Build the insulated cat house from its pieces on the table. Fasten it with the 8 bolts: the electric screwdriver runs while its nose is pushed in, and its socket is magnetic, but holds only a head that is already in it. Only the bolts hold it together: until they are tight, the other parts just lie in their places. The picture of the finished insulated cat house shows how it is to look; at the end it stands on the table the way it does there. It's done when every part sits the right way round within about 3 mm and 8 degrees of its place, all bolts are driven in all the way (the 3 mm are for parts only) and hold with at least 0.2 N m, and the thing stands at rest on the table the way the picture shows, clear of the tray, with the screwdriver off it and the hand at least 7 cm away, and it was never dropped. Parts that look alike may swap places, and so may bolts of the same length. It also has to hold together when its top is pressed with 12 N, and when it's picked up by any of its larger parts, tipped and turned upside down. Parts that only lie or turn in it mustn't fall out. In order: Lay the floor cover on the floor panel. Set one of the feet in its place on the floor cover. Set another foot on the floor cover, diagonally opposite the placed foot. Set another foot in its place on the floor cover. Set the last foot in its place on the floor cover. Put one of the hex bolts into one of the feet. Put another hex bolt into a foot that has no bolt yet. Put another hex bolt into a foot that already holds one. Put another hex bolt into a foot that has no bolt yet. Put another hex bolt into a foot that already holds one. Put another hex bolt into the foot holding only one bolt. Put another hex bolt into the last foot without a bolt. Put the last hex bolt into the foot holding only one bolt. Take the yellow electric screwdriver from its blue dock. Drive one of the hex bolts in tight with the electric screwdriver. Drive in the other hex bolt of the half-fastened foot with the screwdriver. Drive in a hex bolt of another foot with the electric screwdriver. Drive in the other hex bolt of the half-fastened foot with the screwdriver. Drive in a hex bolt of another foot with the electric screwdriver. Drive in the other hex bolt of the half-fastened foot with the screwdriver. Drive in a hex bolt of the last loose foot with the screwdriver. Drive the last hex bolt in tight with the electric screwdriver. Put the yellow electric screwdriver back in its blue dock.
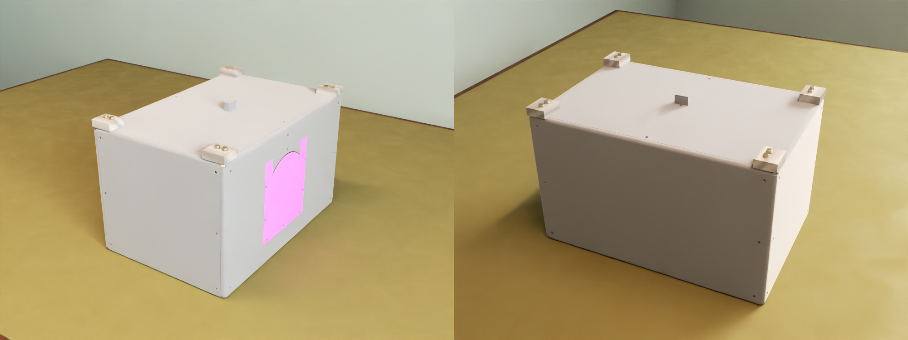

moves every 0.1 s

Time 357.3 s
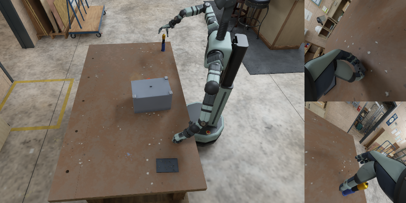C548 R532744694480597488412487546081t513490603i518589604m503589605r489590602e629683703 L551809428500600500600500509026t512482604i520443605m505443605r491466553e597705460

Lr500500498
Lr500500498
Lr500500498
Lr500499498
Lr500499498
Lr500499498
Lr500499498
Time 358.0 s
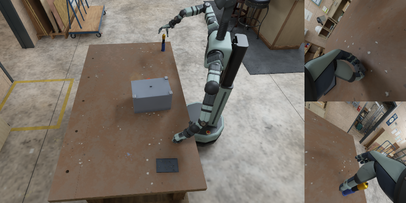C548 R532744694480597488412487546081t513490603i518589604m503589605r489590602e629683703 L551809428500600500600500509026t512482604i520443605m505443605r491465549e597705460

hold
L502500500t501489498i500505499r500499499
L502499500t501490499m500505499
L501495500t501491499i500504499
L501489500
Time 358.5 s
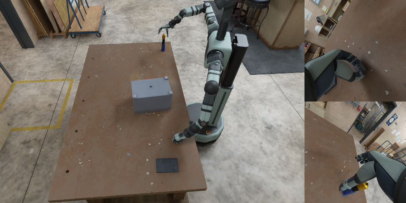C548 R532744694480597488412487546081t513490603i518589604m503589605r489590602e629683703 L551809427501600500600499510027t512483605i520443605m506443605r491464547e596705460

L500487500t500492499
L501489500r500500501
L500492500
L501496500t501492498m499504498
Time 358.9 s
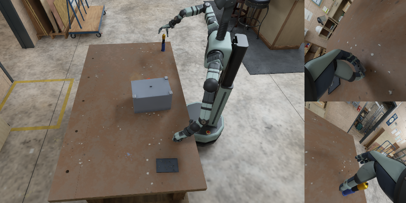C548 R532744694480597488412487546081t513490603i518589604m503589605r489590602e629683703 L551804427501600500600499510027t512483605i520443605m506444605r491464548e595701461

Lr500501501
Lm500504499
hold
hold
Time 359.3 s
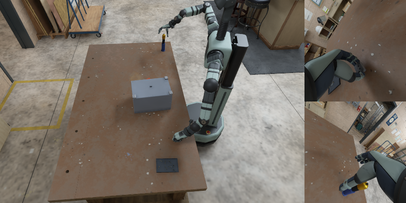C548 R532744694480597488412487546081t513490603i518589604m503589605r489590602e629683703 L551804427501600500600499510027t513483604i520443605m506443605r491465548e595701461

hold
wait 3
Li499503499
hold
hold
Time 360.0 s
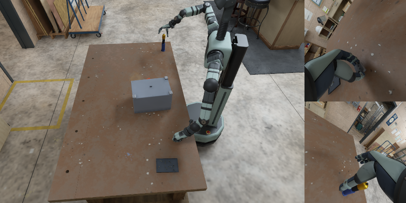C548 R532744694480597488412487546081t513490603i518589604m503589605r489590602e629683703 L551804427501600500600499510027t513483604i520443605m506443605r491465548e595701461

hold
hold
hold
Lm499504498
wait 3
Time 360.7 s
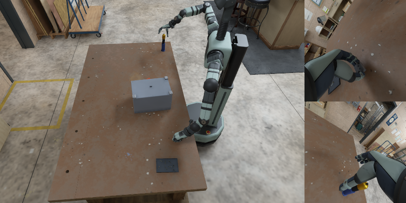C548 R532744694480597488412487546081t513490603i518589604m503589605r489590602e629683703 L551804427501600500600499510027t513483604i520443605m505444605r491465548e595701461

hold
Lt500493499
hold
hold
Lt500492499
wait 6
Lt499492499
Li500503500
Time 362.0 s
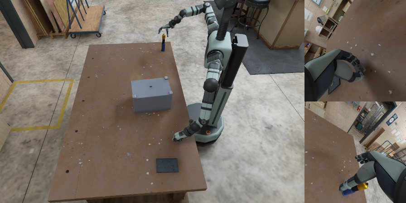C548 R532744694480597488412487546081t513490603i518589604m503589605r489590602e629683703 L551804427501600500600499510027t512483605i520443605m505444605r491465548e595701461

hold
Lt500492499
hold
Lt501492499
hold
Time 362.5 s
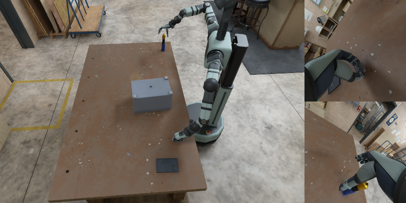C548 R532744694480597488412487546081t513490603i518589604m503589605r489590602e629683703 L551804427501600500600499510027t511483605i520443606m505443605r491465548e595701461

hold
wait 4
Rr500496501
Ri501500500m501500500r500476499 Lm500504499
Ri502500500r501449481
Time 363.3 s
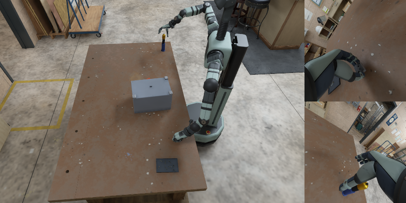C548 R532744694480597488412487546081t513490603i518589604m503589605r489583603e629683703 L551804427501600500600499510027t512483605i520443606m505443605r491465548e595701461

Rm502500500r502450459
Rr503470459
Rr502492471
hold
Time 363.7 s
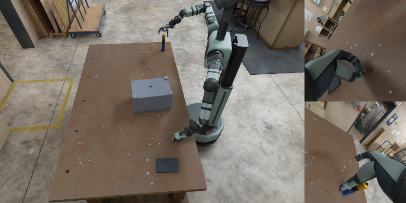C548 R532744694480597488412487546081t513490603i520589604m505589605r492534564e629683703 L551804427501600500600499510027t512483605i520443606m505443605r491465548e595701461

Rr500500495
hold
Rr500500499
hold
Rt500502501i500496501m500498500 L501498501
R501500500499501499500t500501500i500497501m500499500 L500494504502500499500
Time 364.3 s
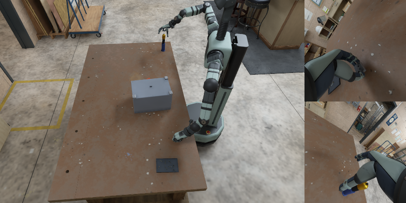C548 R532744694480597488412487546081t513490603i520588605m505589605r492534556e629683703 L551804427501600500600499510027t512483605i520443606m505443605r491465548e594701461

R501501499497501499500t500509503i500493502m500495501r500500499 L499488507504499497500
R501502497494502498500t500524504i500486502m500487501r500500497 L496480512507499495500t501493499
R501502496491504497500t500526503i500485501m500486500 L493472518510498493500
R500503492488505495500t501535499i499482500m500482498 L489466525513498492500e490470512
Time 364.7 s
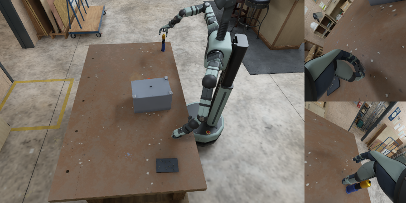C548 R532745693483597481413494549055t513508607i520574607m505578606r492534554e628682703 L550797432507599510599492511027t512483605i520443606m505443605r491465548e591693464

R499503489486505494500t501526496i499487499m500487498r500500498 L486463531514498491500
R499504485485506494500t502521493i499488498m500488498r500500498 L485463536515499491500
R500504482484507494500t499487499i501500499m500497501r500500503 L484463539515499492500
R500504480484507494500t499477501i501507499m500503501 L485466540514500493500
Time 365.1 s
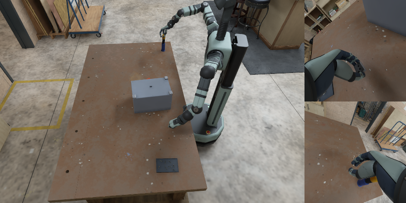C548 R532747686488592463418512556016t514533603i519560605m505564604r492534552e624681701 L543782447519594530597477510027t512483605i520443606m505443605r491465548e587681470

R500504478483507494500t499486502i501500500m500497501 L487468540513500493500
R499505477483507494500t500493500i501500500m500499500 L488470541513500493500
R499505476483507494500t500496500i500502500m500501500 L487470543514500494500e494485514
R499504475484506494500t500492500i500508500m500507500 L485469543513501495500
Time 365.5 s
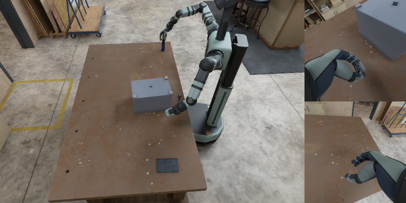C548 R531748677491583445425531559034t513516605i520563605m505563605r492534556e620682700 L539770462527585545594468506027t512483605i520443606m505443605r491465548e585672476

R499504474484506494500t500499500i500501500m500501500 L484470543513502495500
R499503473483507494500t500499500i500499500m500501500 L484473544513502496500
R500504471483507494500i500498500m500499500 L485477545513502496500
R500504470483507494500 L484478547512502497500
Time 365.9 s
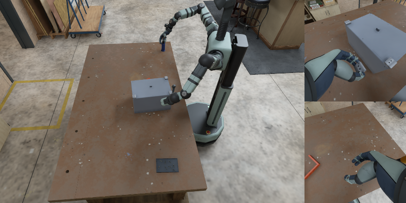C548 R530750663491566426436553555042t513512605i520566605m505567605r492534556e616684700 L531757484534572560592460496027t512483605i520443606m505443605r491465548e585669479

R499504470483507494500 L484479548512502498500
R499504471484507494500 L484480548512503498500
R499504470484507494500 L485480548512503499500i500504499
R499503468483507494500 L487482549511503500500
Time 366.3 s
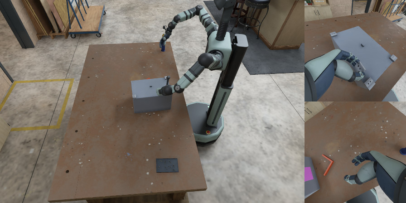C548 R529751650488548413447571546042t513512605i520566605m505567605r492534556e613687700 L524749504539560570590459485027t512483605i520443606m505443605r491465548e583668480

R499502467483507494500 L488483550511504500500
R499501466483508494500 L488487550511504501500i499503499
R498502467483508494500 L488491550511504502500
R497503467483507494500 L489492552511504503500
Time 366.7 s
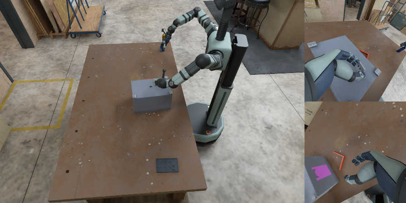C548 R528751636481527406458585533042t513512605i520566605m505567605r492534556e609692699 L519743525543549576589463474027t512483605i520443605m505444605r491465548e579671481

R497504468483507494500 L490493554511505503500
R497503469484507495500e488519498 L490496554510505504500
R497502467484508494500 L489499554510505506500
R497501466484508494500 L490501553510505507500
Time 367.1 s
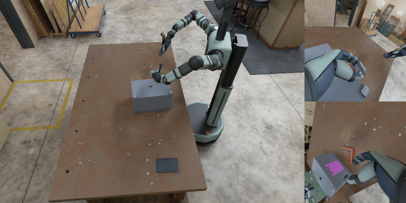C548 R525752622473506404468594515042t513512605i520566605m505567605r492534556e604699698 L514741548546540579588473462027t512483605i520443605m505444605r491465548e570677485

R497501464483507494500 L493503552509506508500
R496501464483507495500 L497504552509506509500
R496502466483508494500 L500506550508505509500
R497500467483508494500 L503508546507505509500
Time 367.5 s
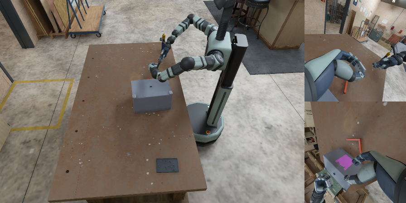C548 R523752609464489408476597497042t513512605i520566605m505567605r492534556e597706695 L512743567549535580587487453027t512483605i520443605m505444605r491465548e560684493

R498498468484507494500 L505508540506504508500
R497497472486506495500 L505507528504503506500
R497499476488506496500 L504506517503502504500
R498499483491504497500
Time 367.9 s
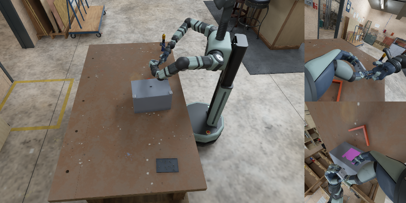C548 R520751596452471417483596476042t513512605i520566605m505567605r492534556e592713690 L513746582550534579585500447027t512483605i520443605m505444605r491465548e554689500

R500499490495503498500 L502501502
R501499496498501500500
R501499499499500500500
L501499500
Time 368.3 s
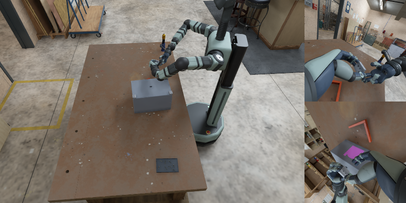C548 R520751593450468420484595472042t513512605i520566605m505567605r492534556e590715689 L513747583550534580585500447027t512483605i520443605m505444605r491465548e554690501

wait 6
Lt500492499
hold
hold
hold
hold
R501499498
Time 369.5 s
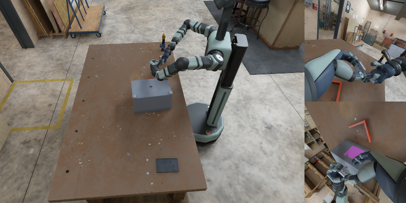C548 R520751593450468420485595472042t513512605i520566605m505567605r492534556e590715689 L513747583550534580585500447027t512483605i520443605m505444605r491465548e554690500

R500499495
R497497492499500501500
R495496490
R494495488
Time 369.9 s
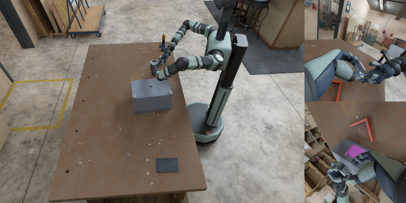C548 R518750590450467420484594471042t513512605i520566605m505567605r492534556e588716687 L513747583550534580585500447027t512483605i520443605m505444605r491465548e554690500

R495495487
R496496489
R497497493
R498497496
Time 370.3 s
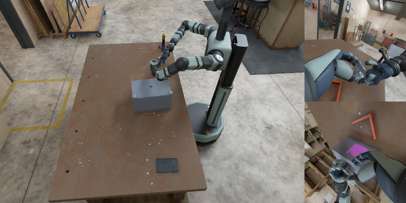C548 R516749586450467420484594471042t513512605i520566605m505567605r492534556e585715683 L513747583550534580585500447027t512483605i520443605m505444605r491465548e554690500

R499498498
hold
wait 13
R501499500
R501498499t500502500i500498500m500498500
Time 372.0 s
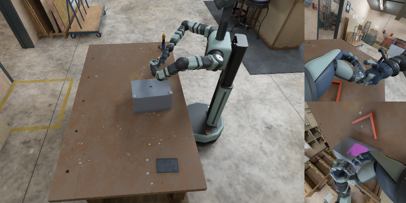C548 R515749585450467420484594471042t513512605i520566605m505567605r492534556e584715683 L513747583550534580585500447027t512483605i520443605m505444605r491465548e554690500

Rt500505500i500495500m500495500
R501499500
Rt500505500i500495500m500495500
Rt500504500i500495500m500495500
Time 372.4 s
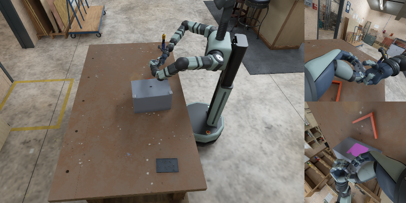C548 R515748585450467420484594471031t513517605i520561605m505561605r492534556e584715683 L513747583550534580585500447027t512483605i520443605m505444605r491465548e554690500

Rt500504500i500495500m500495500
Rt500505500i500495500m500495500
Rt500505500i500495500m500495500
Rt500501500i500495500m500495500
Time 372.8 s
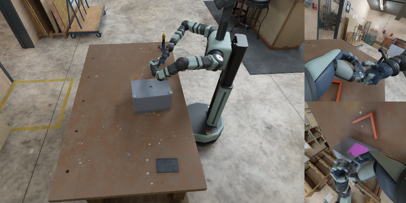C548 R515748585450467420484594471023t513520605i520555606m505556606r492534556e584715683 L513747583550534580585500447027t512483605i520443605m505444605r491465548e554690500

Rt500502500i500499500m500499500
Rt500507498i500498499m500498499r500500499
Rt501512497i499496498m500497498r500500497
Rt501514496i499494498m500495498
hold
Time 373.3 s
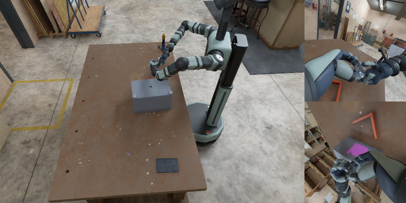C548 R515748585450467420484594471022t513521605i520555605m505556605r492534554e584715683 L513747583550534580585500447027t512483605i520443605m505444605r491465548e554690500

Rr500500498
Rt501512497m499494498r500500498
Rr500500498
Rr500500498
Rr500500498
Rr500500498
Rr500501498
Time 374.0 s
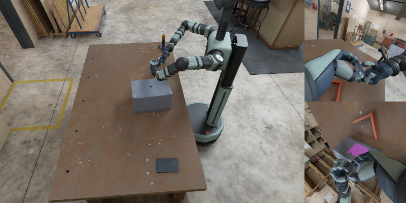C548 R515748585450467420484594471021t513521604i520555605m505555605r492534549e584715683 L513747583550534580585500447027t512483605i520443605m505444605r491465548e554690500

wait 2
Rt501511497m500495498r500501499 Lt501493499
Rt500510498 Lt500497500i500501500m500502500
Rt500509498i499495499m500496498 Lt500501500i500499500m500499500
Rm500496499r500501499
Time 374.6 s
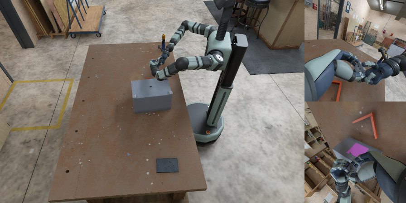C548 R515748585450467420484594471021t513521604i520555605m505555605r492536547e584715683 L513747583550534580585500447028t512484605i520443605m505443605r491465548e554690500

Rt501509498i500496499m500497499 Li500499500m500499500
Lt500501500i500499500m500499500
Rt501508498r500500501 Lt500502500i500498500m500498500
Lt500505500i500494500m500493500r500500501
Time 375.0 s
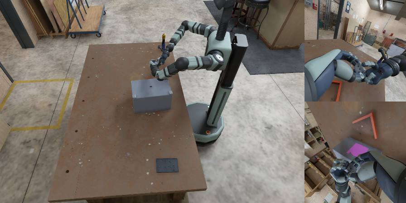C548 R515748585450467420484594471022t513521604i520555605m505556605r492536547e584715683 L513747583550534580585500447032t512486605i520441605m505441605r491465548e554690500

Rr500499501 Lt501507500i500490500m500490500r500501504
Rt501508499 Lt501505500r500501505
Lt501502500
Rr500500501 Lr500501503
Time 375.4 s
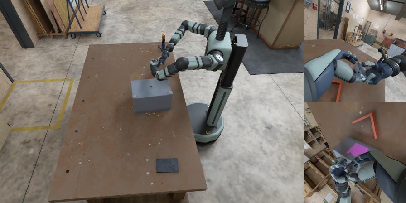C548 R515748585450467420484594471022t513521605i520555605m505555605r492535548e584715683 L513747583550534580585500447046t512491605i520432605m505432605r491466553e554690500

hold
Lr500500502
hold
L500498498
L499497495
L496495491
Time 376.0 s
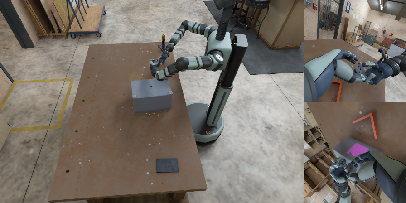C548 R515748585450467420484594471022t513521605i520555605m505555605r492536549e584715683 L513746582550534580585500447046t513491605i520432605m505432605r491466555e554690500

L493494488
L491492485
L491492482
L492492483
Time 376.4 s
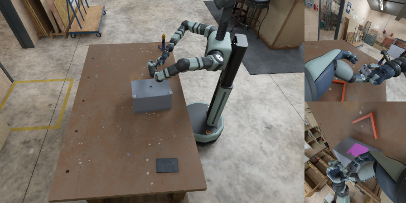C548 R515748585450467420484594471022t513521605i520555605m505555605r492536549e584715683 L509744577550534580585500447046t513491605i520432605m505432605r491466555e555690497

L494493485
L496495491
hold
Ri499496499 L501499500
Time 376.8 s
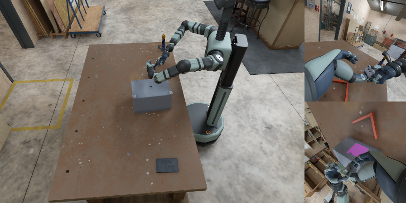C548 R515748585450467420484594471022t513521605i520555605m505555605r492536549e584715683 L506742571550534580585500447046t513491605i520432605m505432605r491466555e556691495

hold
hold
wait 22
Rt502508498
hold
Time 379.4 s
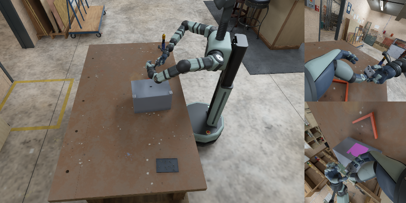C548 R515748585450467420484594471022t513521605i520555605m505555605r492536549e584715683 L506742571550534580585500447046t513491605i520432605m505432605r491466555e556691495

hold
Rt500508498
hold
hold
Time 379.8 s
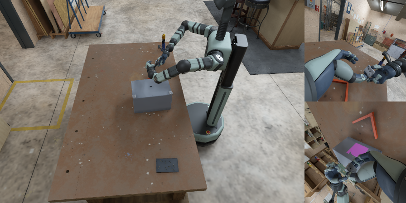C548 R515748585450467420484594471022t513521605i520555605m505555605r492536549e584715683 L506742571550534580585500447046t513491605i520432605m505432605r491466555e556691495

hold
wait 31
R502499501500499501500 L501498499499499500500
R502497501501498501500 L500495495
R503496503504497502500 L499492488499498501500
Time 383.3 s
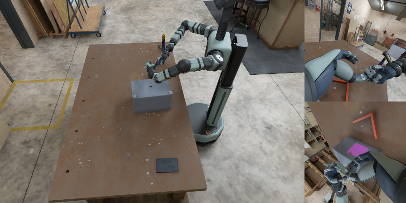C548 R516748585451467419484594471022t513521605i520555605m505555605r492536549e584715683 L506741570549535580585500447046t513491605i520432605m505432605r491466555e557690495

R504494506507495503500t500507499 L497491477498496501500
R506494510510492504500 L496492467496494501500
R506493513513491504500 L495494459496493501500
R505494516514490505500 L493498454496492502500
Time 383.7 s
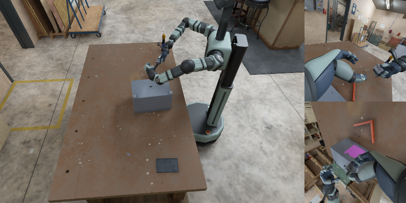C548 R517746588461476411481597483022t513521605i520555605m505555605r492536549e586708685 L504738558542539582589499454046t513491605i520432605m505432605r491466555e562687489

R504494517514490505500e504482503 L492503450495492502500
R502496517514490505500t500508498 L491505448495492501500
R501496518515489505500 L492504447495492501500
R500497518515489505500 L493504449496493501500
